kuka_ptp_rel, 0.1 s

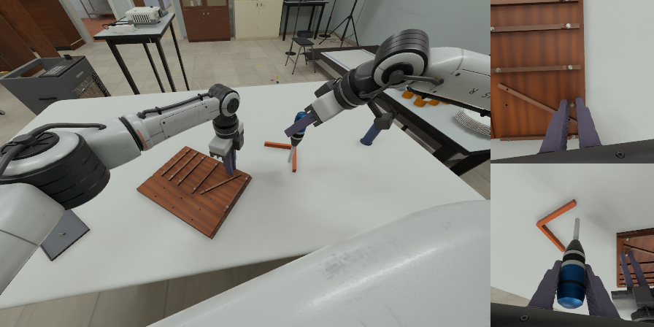R joints 100 83 -90 129 -98 68 -151, 461 -299 186, 52 18 -84, -33 94 0, 37. L joints 85 -12 -94 52 88 -85 -70, 496 -100 37, -1 0 -100, 73 -69 -1, 14. Torso joints 290. Base. Head -20 50. Camera 142 -27 494, 60 -22 -77, -34 -94 0

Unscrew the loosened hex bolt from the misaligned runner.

R: PTP_REL {A1 -0.03, A2 0.03, A3 -0.03, A4 0.06, A5 -0.07, A6 -0.05, A7 0.04}
R: GRIP(27.4)
L: PTP_REL {A1 -0.19, A2 0.09, A3 0.33, A4 0.20, A5 -0.51, A6 -0.10, A7 -11.80}
